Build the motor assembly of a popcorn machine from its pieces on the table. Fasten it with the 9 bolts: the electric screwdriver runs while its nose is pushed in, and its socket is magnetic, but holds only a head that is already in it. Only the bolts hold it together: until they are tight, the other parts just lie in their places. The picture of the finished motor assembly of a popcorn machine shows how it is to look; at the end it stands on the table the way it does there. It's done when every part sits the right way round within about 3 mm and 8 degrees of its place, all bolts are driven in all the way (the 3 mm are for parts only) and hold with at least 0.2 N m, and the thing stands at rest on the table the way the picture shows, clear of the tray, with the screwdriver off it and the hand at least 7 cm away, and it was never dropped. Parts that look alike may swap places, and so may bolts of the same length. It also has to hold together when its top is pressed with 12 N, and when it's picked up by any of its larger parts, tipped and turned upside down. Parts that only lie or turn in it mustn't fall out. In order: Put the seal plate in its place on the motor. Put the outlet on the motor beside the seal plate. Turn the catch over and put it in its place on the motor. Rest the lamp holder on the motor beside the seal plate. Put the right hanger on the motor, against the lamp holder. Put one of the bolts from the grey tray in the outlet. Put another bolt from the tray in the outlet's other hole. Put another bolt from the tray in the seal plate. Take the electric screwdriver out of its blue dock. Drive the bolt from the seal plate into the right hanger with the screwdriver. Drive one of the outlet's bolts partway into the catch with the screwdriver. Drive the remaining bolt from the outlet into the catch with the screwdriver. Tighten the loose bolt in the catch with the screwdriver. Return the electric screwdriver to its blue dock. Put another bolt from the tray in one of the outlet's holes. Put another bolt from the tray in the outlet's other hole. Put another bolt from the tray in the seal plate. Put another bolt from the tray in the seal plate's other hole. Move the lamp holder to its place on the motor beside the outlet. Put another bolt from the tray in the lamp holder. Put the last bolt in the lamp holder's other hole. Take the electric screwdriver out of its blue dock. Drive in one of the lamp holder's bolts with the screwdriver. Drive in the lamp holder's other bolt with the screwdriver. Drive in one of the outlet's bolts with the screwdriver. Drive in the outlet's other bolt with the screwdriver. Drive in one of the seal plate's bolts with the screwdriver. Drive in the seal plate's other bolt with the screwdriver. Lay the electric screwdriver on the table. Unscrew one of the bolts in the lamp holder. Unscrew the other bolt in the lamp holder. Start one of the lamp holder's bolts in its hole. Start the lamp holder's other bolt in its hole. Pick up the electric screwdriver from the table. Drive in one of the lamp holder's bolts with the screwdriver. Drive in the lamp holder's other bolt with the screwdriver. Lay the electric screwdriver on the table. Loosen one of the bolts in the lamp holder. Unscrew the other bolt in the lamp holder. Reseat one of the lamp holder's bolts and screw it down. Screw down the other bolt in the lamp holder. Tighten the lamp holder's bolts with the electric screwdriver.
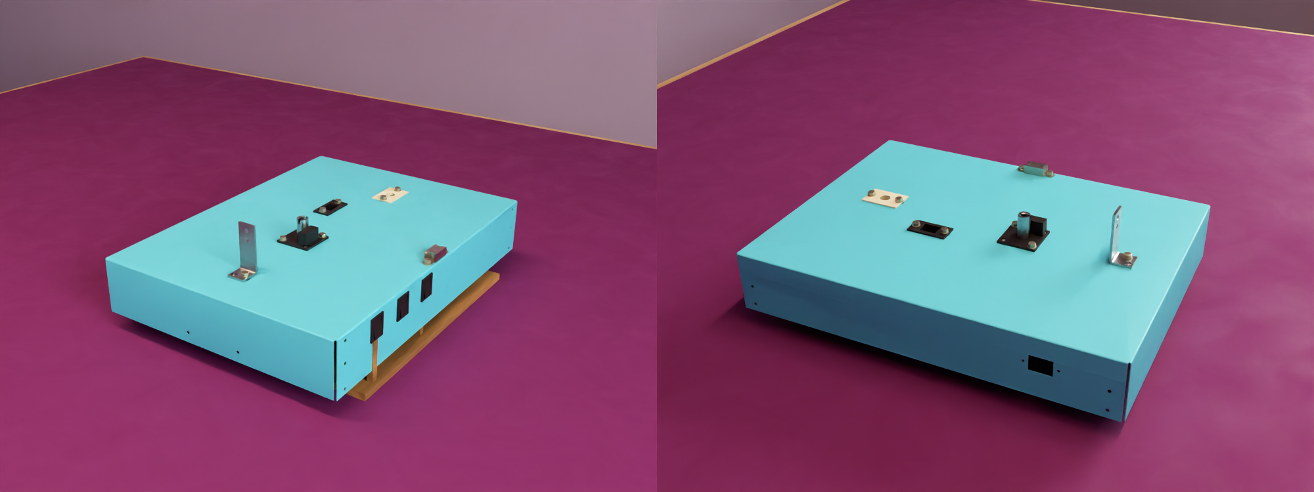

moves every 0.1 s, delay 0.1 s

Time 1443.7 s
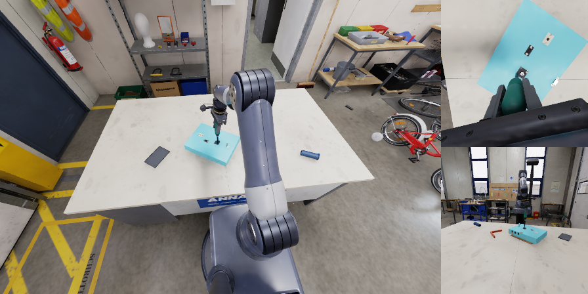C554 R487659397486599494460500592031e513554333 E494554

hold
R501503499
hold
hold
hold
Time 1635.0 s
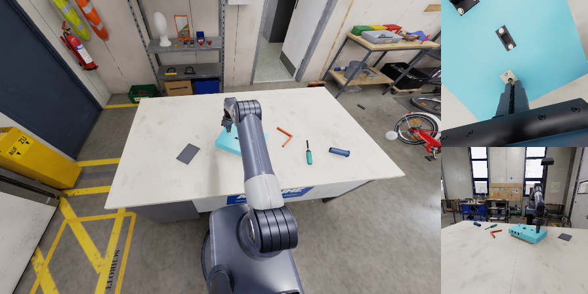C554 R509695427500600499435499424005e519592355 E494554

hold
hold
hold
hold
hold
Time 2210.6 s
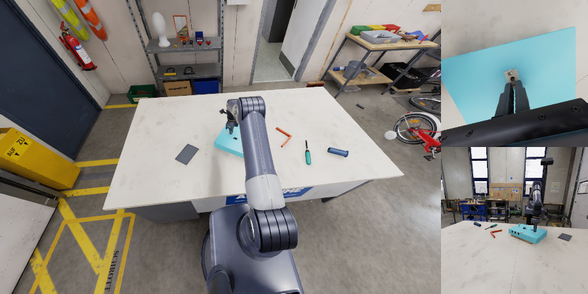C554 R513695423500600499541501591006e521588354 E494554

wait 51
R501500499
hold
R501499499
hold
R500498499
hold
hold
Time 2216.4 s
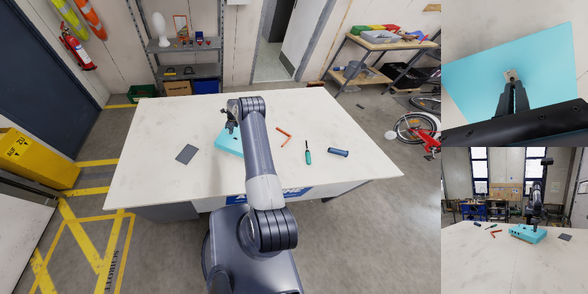C554 R513695423500600499545500589006e521588353 E494554

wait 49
R500498499500500500490
R500499499
R500499498500500501514
R501499498500500501507
hold
hold
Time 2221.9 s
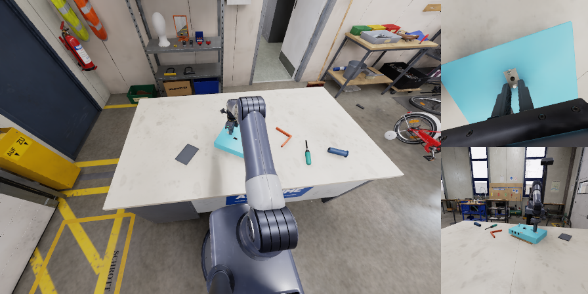C554 R513695422500600499544501590013e521587353 E494554

R500500499
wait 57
R501498500500500500504
R501492500500497499500
R501485499501493497518
R500484498502486495500
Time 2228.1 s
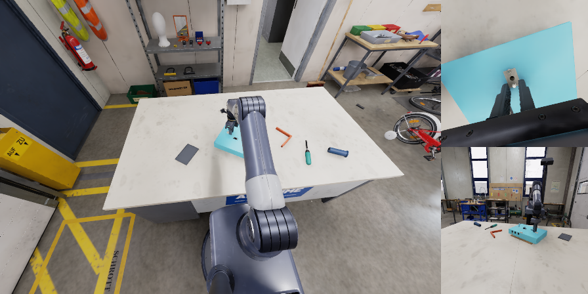C554 R513693422501600499542500591021e520585353 E494554

R499489498503479493525
R498494499503476491500
R498497499503476491518
R499497498503475491500
R499497498503476491504
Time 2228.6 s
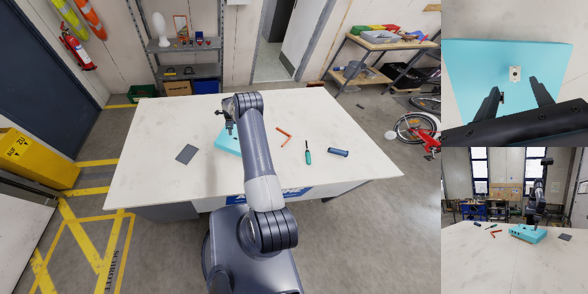C554 R513689422513599507506492600060e517581350 E494554

R498498498503476491500
R498498499503476492500
R498498499503476492500
R498499499503476491500
R497499499503476491500
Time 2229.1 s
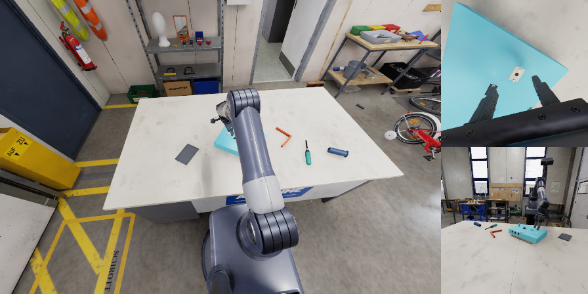C554 R512688422523595523454490588064e512575347 E494554

R496500499503476492500
R496502498503476492500
R497503498503476492500
R497505499504476492500
R498507500503479493500
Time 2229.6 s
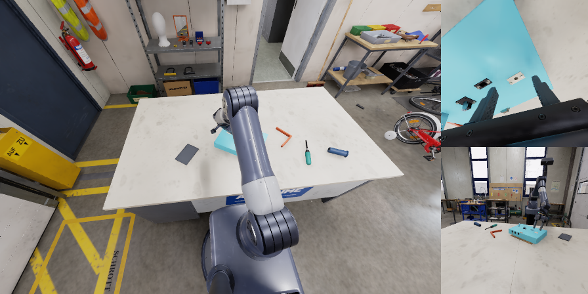C554 R510689422523589539418496557064e510573345 E494554

R499505500501487495500
R500501500
hold
hold
hold
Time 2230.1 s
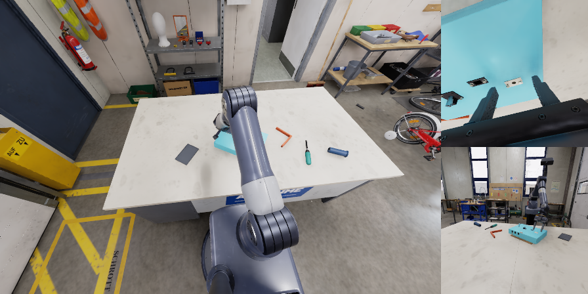C554 R509691422522587544410501543064e509573345 E494554

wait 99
R501499499501501501494
R502495499500506502500
R503492499500513504483
R503493500500519506500
R504497500499524507481
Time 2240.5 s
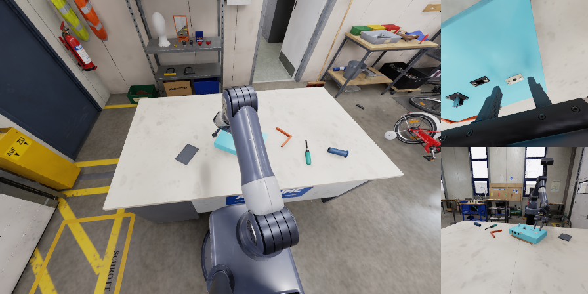C554 R510689422525588541419496559043e509573345 E494554

R504499499499526508500
R504499499500526508485
R504499499500525508500
R503499499499525508493
R503500499499525508500
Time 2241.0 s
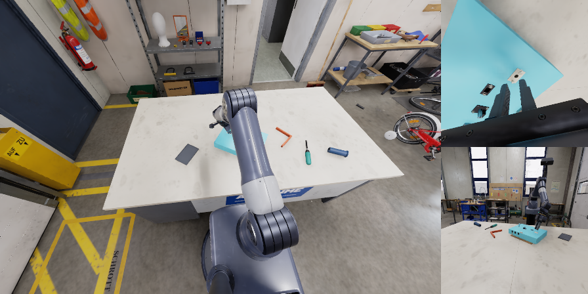C554 R511689422528593526459487590014e510576347 E494554

R503500500499525508500
R503500500499525508500
R503500499500525508500
R502499499500525508500
R502500499499525508503
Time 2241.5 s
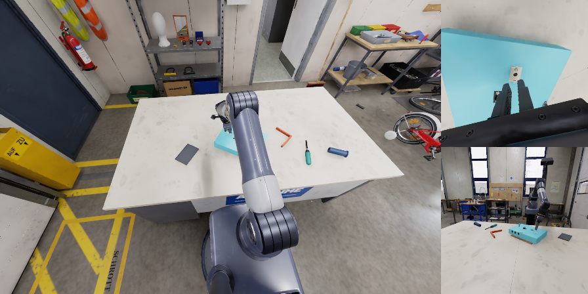C554 R512689422522597512508486599014e513580349 E494554

R502501499499526508500
R503501499499526508500
R503501500500525508496
R502502500500525508500
R501502500499525508500
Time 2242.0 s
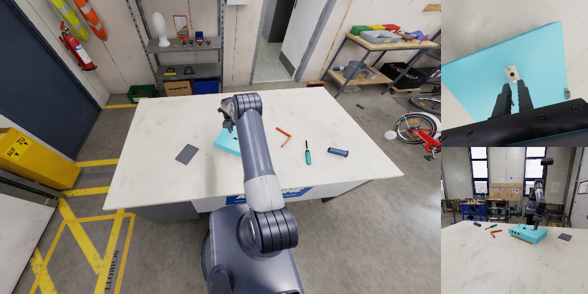C554 R513690422512599503551491585013e516583351 E494554

R501502500499524508500
R501504500499522507500
R501506500500517505500
R501505500500510503500
hold
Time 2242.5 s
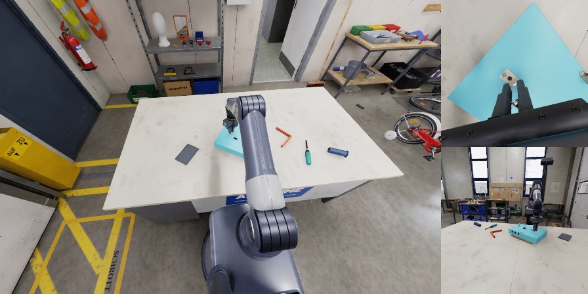C554 R513693422500600499581500558013e521586353 E494554

hold
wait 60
R501499500500500500503
hold
R500500500500500500496
R500501500
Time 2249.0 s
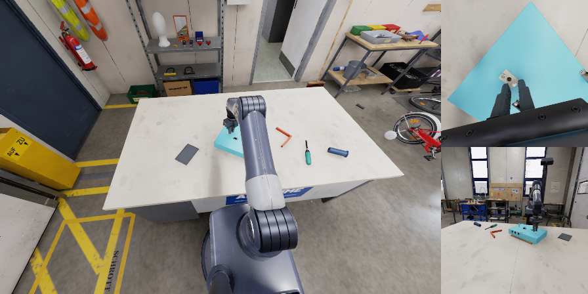C554 R513693423500600499581501558016e521587353 E494554

R501502499
R501502499
R500502499
hold
R500500499
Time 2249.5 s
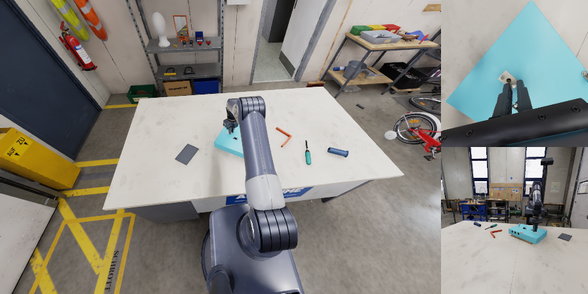C554 R513694423500600499581501558012e521588354 E494554

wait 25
R501499500500500500488
hold
hold
hold
hold
